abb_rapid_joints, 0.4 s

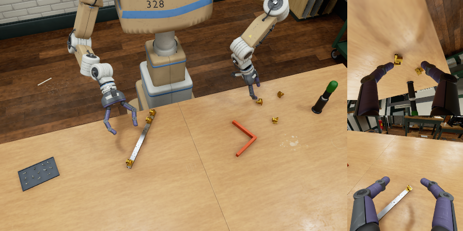R joints -2 26 -2 116 -24 -43 127, 497 -300 186, 87 16 -47, 18 -98 0, 69, tips 0 -43 146, 0 43 146. L joints 82 23 -126 95 -74 -30 133, 383 349 56, 22 42 -88, -82 57 8, 61, tips 0 44 146, 0 -34 147. Torso joints 556. Base. Camera 1153 -308 1131, -56 18 -81, 29 96 1
T_ROB_R: MoveAbsJ [-2.1,25.9,-1.7,115.7,-24.0,-42.5,127.2], vmax, fine, tool0;
T_ROB_R: g_MoveTo 69.5;
T_ROB_R: Set_thumb [0.0,-43.1,146.0];
T_ROB_R: Set_index [0.0,43.0,146.3];
T_ROB_L: MoveAbsJ [82.4,23.0,-125.8,95.2,-74.0,-30.3,132.7], vmax, fine, tool0;
T_ROB_L: g_MoveTo 61.4;
T_ROB_L: Set_thumb [0.0,44.1,145.9];
T_ROB_L: Set_index [0.0,-33.8,146.8];
Set_torso [556.3];
Set_base [0.0,0.0,0.0];

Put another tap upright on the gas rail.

T_ROB_R: MoveAbsJ [-2.0,25.9,-1.7,115.7,-23.9,-42.5,127.1], vmax, fine, tool0;
T_ROB_R: g_MoveTo 69.9;
T_ROB_R: Set_thumb [0.0,-43.2,146.0];
T_ROB_R: Set_index [0.0,43.3,146.3];
T_ROB_L: MoveAbsJ [79.3,18.1,-130.0,94.4,-74.4,-41.4,132.9], vmax, fine, tool0;
T_ROB_L: g_MoveTo 48.6;
T_ROB_L: Set_thumb [0.0,34.6,145.9];
T_ROB_L: Set_index [0.0,-27.0,145.9];
